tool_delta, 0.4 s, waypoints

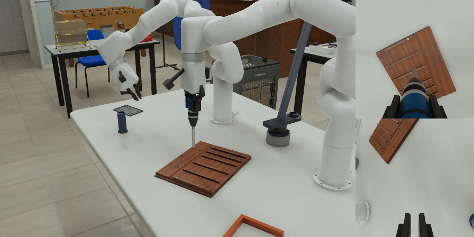R -203 502 1488, 52 79 -32, -85 51 -14, 10. L 42 404 1103, -1 100 1, -48 -1 88, 37. Camera 688, -1 39 92, 100 3 0

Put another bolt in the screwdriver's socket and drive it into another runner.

R409521452482481539500 L470405534500500499490
